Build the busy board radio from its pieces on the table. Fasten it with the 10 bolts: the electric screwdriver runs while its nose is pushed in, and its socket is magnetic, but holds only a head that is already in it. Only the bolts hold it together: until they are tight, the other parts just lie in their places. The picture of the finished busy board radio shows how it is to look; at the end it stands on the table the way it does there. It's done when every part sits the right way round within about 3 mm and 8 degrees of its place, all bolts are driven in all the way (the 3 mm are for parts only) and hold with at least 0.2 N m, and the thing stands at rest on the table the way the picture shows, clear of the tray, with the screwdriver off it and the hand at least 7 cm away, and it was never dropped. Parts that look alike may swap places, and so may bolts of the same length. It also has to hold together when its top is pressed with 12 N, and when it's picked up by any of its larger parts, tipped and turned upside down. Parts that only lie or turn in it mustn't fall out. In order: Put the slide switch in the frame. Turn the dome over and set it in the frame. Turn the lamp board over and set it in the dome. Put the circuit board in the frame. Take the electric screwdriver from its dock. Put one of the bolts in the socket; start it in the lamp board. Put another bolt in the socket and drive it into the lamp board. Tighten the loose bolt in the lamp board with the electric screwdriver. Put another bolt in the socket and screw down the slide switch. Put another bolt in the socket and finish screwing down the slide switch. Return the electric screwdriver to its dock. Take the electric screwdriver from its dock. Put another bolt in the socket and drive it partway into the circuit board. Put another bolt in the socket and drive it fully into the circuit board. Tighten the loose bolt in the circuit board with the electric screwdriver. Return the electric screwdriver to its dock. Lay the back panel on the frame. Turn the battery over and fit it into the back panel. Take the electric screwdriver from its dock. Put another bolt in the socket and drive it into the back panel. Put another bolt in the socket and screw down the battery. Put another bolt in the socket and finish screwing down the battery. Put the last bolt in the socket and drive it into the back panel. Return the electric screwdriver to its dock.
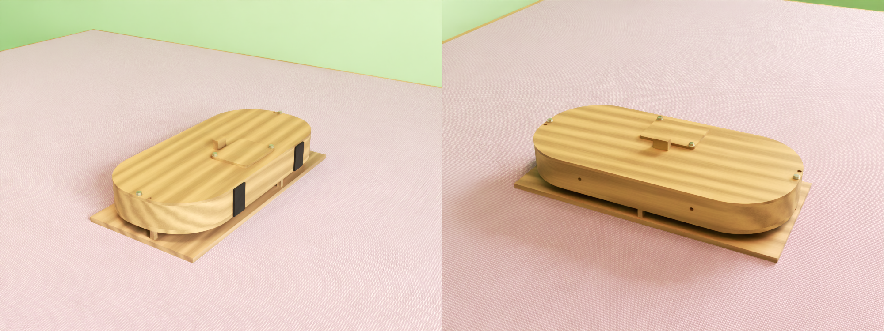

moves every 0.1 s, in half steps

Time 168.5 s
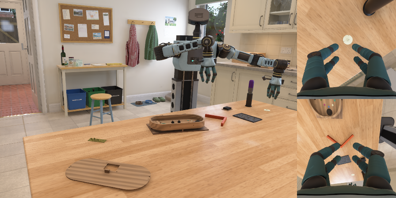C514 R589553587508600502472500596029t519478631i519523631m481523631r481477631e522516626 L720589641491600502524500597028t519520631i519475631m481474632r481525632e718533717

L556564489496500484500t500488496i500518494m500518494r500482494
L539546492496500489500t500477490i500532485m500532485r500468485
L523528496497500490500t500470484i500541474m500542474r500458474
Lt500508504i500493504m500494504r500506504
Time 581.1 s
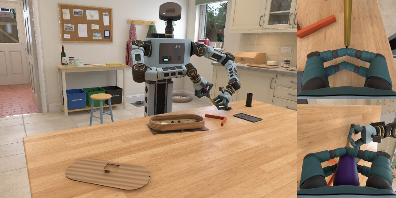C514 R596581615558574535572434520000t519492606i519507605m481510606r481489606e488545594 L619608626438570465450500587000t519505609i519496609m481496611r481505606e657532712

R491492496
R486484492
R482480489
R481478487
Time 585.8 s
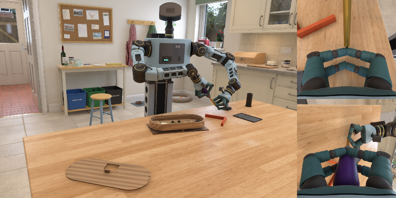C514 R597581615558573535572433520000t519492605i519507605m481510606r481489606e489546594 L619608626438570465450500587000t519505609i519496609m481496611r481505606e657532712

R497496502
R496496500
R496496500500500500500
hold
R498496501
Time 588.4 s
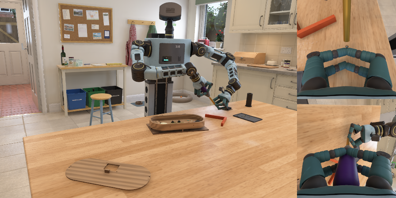C514 R595579614558574535572434520000t519492606i519507605m481510606r481489606e487544593 L619608626438570465450500587000t519505609i519496609m481496611r481505606e657532712

R481480487
R484484488
R489488492
R494492497
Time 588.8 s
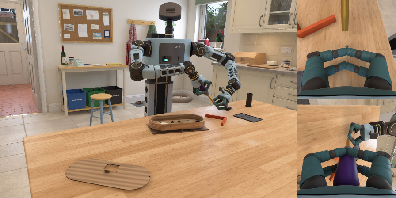C514 R592576612558574535572434520000t519492606i519507605m481510606r481489606e484543593 L619608626438570465450500587000t519505609i519496609m481496611r481505606e657532712

hold
hold
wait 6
R500500504
R504506507
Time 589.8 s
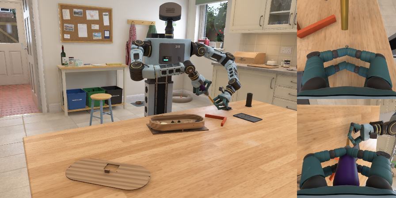C514 R592576612558574535572434520000t519492606i519507605m481510606r481489606e485543593 L619608626438570465450500587000t519505609i519496609m481496611r481505606e657532712

R511512512
R515518514
R516518516
R513516515
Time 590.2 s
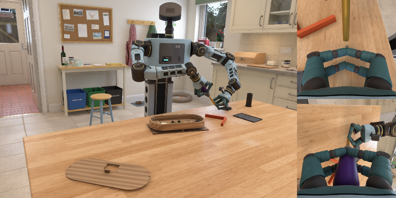C514 R595580614558574535572434520000t519492606i519507605m481510606r481489606e487544593 L619608626438570465450500587000t519505609i519496609m481496611r481505606e657532712

R507510512
hold
R498500505
R499498503
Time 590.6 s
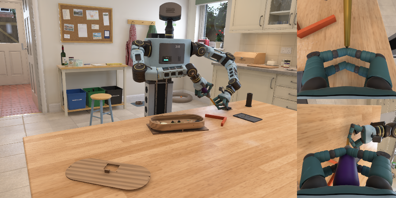C514 R596581615558574535572434520000t519492606i519507605m481510606r481489606e488545594 L619608626438570465450500587000t519505609i519496609m481496611r481505606e657532712

R500500500483480491500
R499500498459454477500
R499500498445436467500
R497498499439430465500
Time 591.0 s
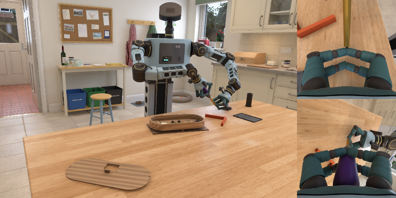C514 R597581615559574534554433552000t519492605i519507605m481510606r481489606e488544594 L619608626438570465450500587000t519505609i519496609m481496611r481505606e657532712

R498498501455448473500
R497498502
R497498502510512506500e501496497
R497498502545552527500
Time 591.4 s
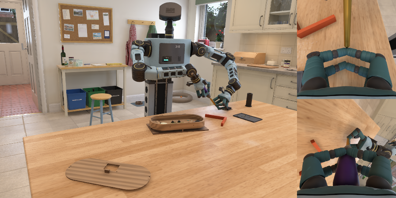C514 R597581614560573533539438568000t519492605i519507605m481510606r481489606e488544593 L619608626438570465450500587000t519505609i519496609m481496611r481505606e657532712

R497498502572582542500
R497496504582596548500
R497496504586600550500
R499498503585598549500
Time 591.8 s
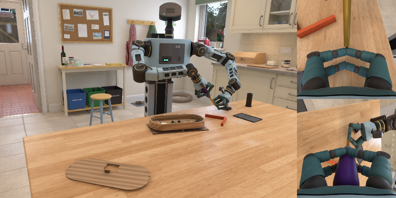C514 R597581615558573536579439496000t519492605i519507605m481510606r481489606e489545594 L619608626438570465450500587000t519505609i519496609m481496611r481505606e657532712

R499498503564576537500
R499500503537544521500
R498500501496498497500e501494497
R498500501463458479500
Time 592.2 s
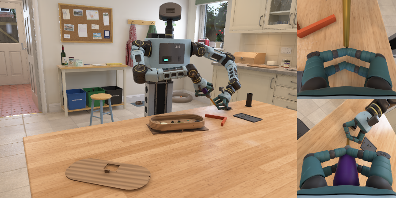C514 R597581616558573537581453465000t519492605i519507605m481510606r481489606e489547595 L619608626438570465450500587000t519505609i519496609m481496611r481505606e657532712

R498500501445434467500
R498500501439430465500
R498500501453446474500
R498500501472468483500
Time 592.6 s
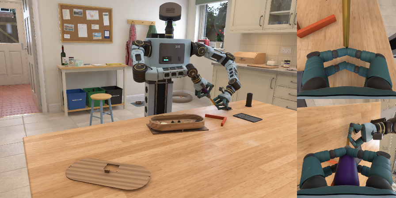C514 R597581615558574535574434516000t519492605i519507605m481510606r481489606e489545594 L619608626438570465450500587000t519505609i519496609m481496611r481505606e657532712

hold
R497498502
hold
hold
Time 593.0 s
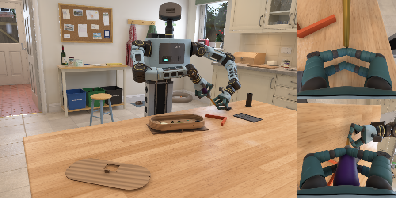C514 R597581615558573535572433520000t519492605i519507605m481510606r481489606e489545594 L619608626438570465450500587000t519505609i519496609m481496611r481505606e657532712

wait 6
R497498502
R497496502
R495496503
hold
R496496500
hold
hold
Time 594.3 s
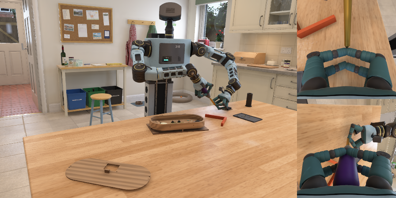C514 R596581615558573535572433520000t519492605i519507605m481510606r481489606e488545594 L619608626438570465450500587000t519505609i519496609m481496611r481505606e657532712

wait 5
R496494500
R493492499
R488484495
R483480491
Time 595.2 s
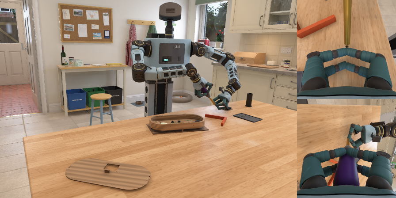C514 R596580615558573535572433520000t519492605i519507605m481510606r481489606e488545594 L619608626438570465450500587000t519505609i519496609m481496611r481505606e657532712

R481478486
R481480486
R484484488
R489488492
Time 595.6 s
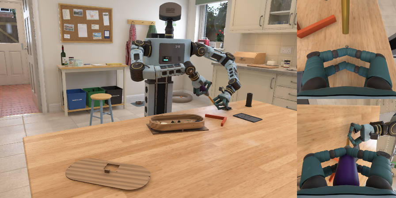C514 R593577612558573535572433520000t519492605i519507605m481510606r481489606e485543593 L619608626438570465450500587000t519505609i519496609m481496611r481505606e657532712

hold
hold
hold
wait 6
R499500503
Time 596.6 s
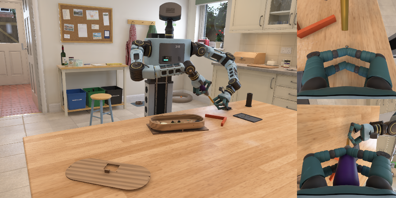C514 R592576612558573535572433520000t519492605i519507605m481510606r481489606e485543593 L619608626438570465450500587000t519505609i519496609m481496611r481505606e657532712

R501504506
R506510510
R512516516
R513518518
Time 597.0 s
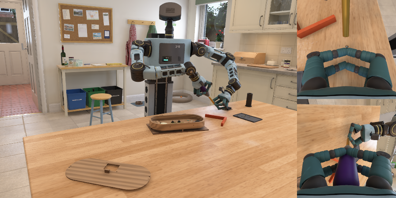C514 R594579613558573535572433520000t519492605i519507605m481510606r481489606e486544593 L619608626438570465450500587000t519505609i519496609m481496611r481505606e657532712

R512516516
R507510512
hold
R500500504
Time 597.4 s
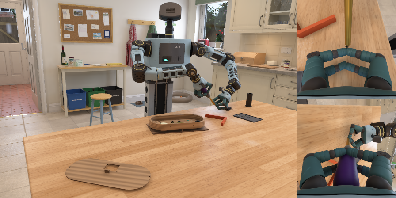C514 R596581615558573535572433520000t519492605i519507605m481510606r481489606e488545594 L619608626438570465450500587000t519505609i519496609m481496611r481505606e657532712

R499500503
R501500502484484493500
R499498503462458478500
R498498501445436467500
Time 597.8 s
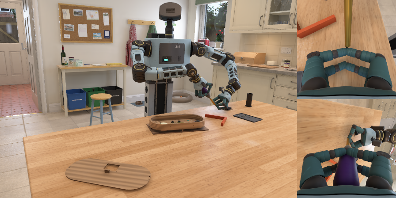C514 R596581615559574534563432538000t519492605i519507605m481510606r481489606e488545594 L619608626438570465450500587000t519505609i519496609m481496611r481505606e657532712

R498498501439430465500e496486493
R497498499452444472500
hold
R498498501507508505500
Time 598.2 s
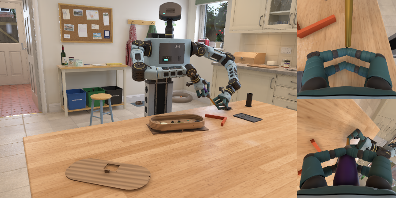C514 R596582615560573533537438569000t519492605i519507605m481510606r481489606e487543593 L619608626438570465450500587000t519505609i519496609m481496611r481505606e657532712

R497498502541550525500
R497498504569580541500
R497500504582596548500
R499498503586600550500
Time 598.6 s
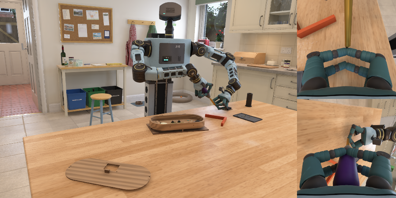C514 R596581615558574535569433527000t519492605i519507605m481510606r481489606e488545594 L619608626438570465450500587000t519505609i519496609m481496611r481505606e657532712

R497498504585600549500e506510506
R497498502567578538500
R497498502541546523500
R497498502503502501500
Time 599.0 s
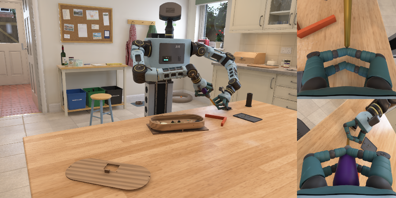C514 R596581616558573537581454464000t519492605i519507605m481510606r481489606e489547595 L619608626438570465450500587000t519505609i519496609m481496611r481505606e657532712

R499498503466460480500
R498498501445436467500
R498498501438428464500
R498498501452444472500
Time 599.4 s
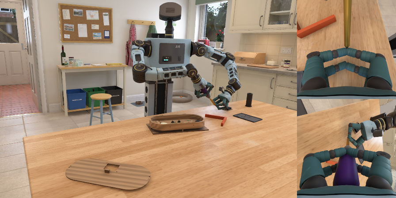C514 R596581616558573536578438502000t519492605i519507605m481510606r481489606e489546594 L619608626438570465450500587000t519505609i519496609m481496611r481505606e657532712

R498498501472468483500
hold
R497496499
hold
hold
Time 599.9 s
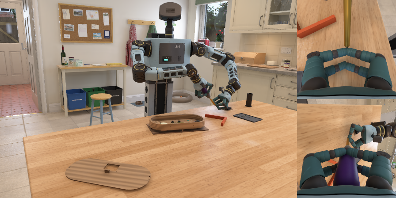C514 R596581615558574535572434520000t519492605i519507605m481510606r481489606e488545594 L619608626438570465450500587000t519505609i519496609m481496611r481505606e657532712

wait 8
R496496500
hold
hold
hold
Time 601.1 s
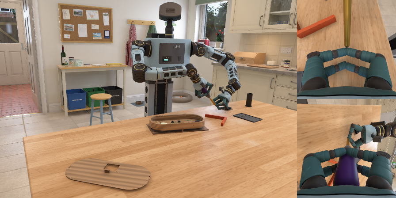C514 R596581615558573535572434520000t519492605i519507605m481510606r481489606e488545594 L619608626438570465450500587000t519505609i519496609m481496611r481505606e657532712

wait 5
R497496502
R493494499
R489490497
R485486494
R482482492
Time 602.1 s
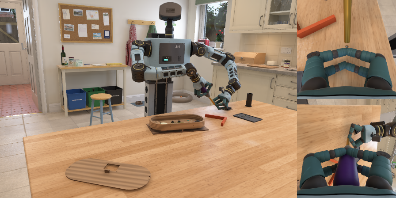C514 R595580614558573535572434520000t519492605i519507605m481510606r481489606e487545594 L619608626438570465450500587000t519505609i519496609m481496611r481505606e657532712

R481480490
R482480489
R487484489
R491488491
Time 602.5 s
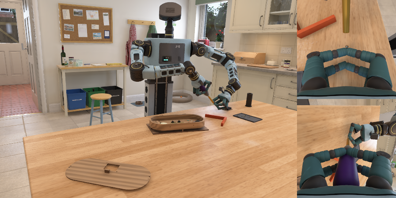C514 R592577612558573535572434520000t519492605i519507605m481510606r481489606e485544593 L619608626438570465450500587000t519505609i519496609m481496611r481505606e657532712

R493492495
hold
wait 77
R498498501
R502502503
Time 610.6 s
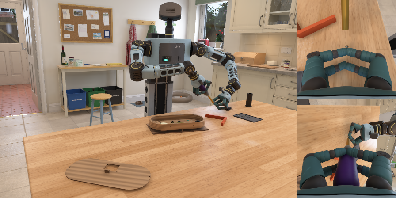C514 R592577612558573535572434520000t519492605i519507605m481510606r481489606e484543593 L619608626438570465450500587000t519505609i519496609m481496611r481505606e657532712

R507506508
R512514514
R514520517
R513520515
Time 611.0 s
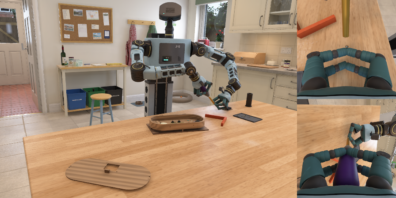C514 R594578613558573535572434520000t519492605i519507605m481510606r481489606e486544594 L619608626438570465450500587000t519505609i519496609m481496611r481505606e657532712

R510514513
R505506509
R502502503
hold
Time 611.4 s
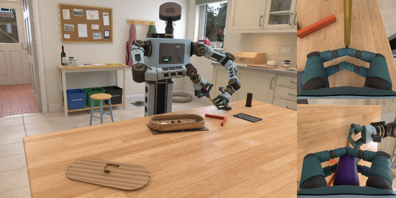C514 R596581615558573535572434520000t519492605i519507605m481510606r481489606e488545594 L619608626438570465450500587000t519505609i519496609m481496611r481505606e657532712

R498498501494494497500
R498498501473470485500e502490495
R498498501452446472500
R499500498441432464500
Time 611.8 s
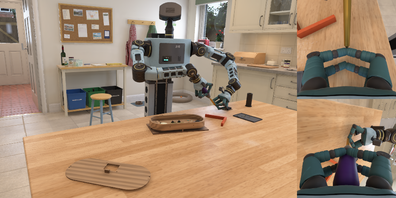C514 R596581615558574534567433532000t519492605i519507605m481510606r481489606e488544594 L619608626438570465450500587000t519505609i519496609m481496611r481505606e657532712

R496500497443434468500
R497498499462456478500
R497498499487486493500
R498498501525530516500
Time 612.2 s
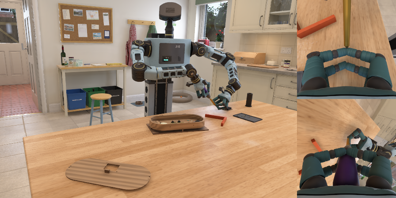C514 R596582614560573533538438569000t519492605i519507605m481510606r481489606e487544593 L619608626438570465450500587000t519505609i519496609m481496611r481505606e657532712

R497498502558566534500
R497496504578590545500e507508505
R497496504585598549500
R498496505585600549500
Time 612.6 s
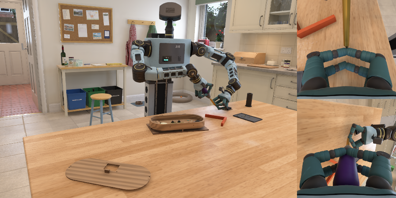C514 R596582614558574535569433527000t519492605i519507605m481510606r481489606e489545594 L619608626438570465450500587000t519505609i519496609m481496611r481505606e657532712

R498496505578592545500
R497496504554562531500
R497498504523524512500
R498498501482480489500
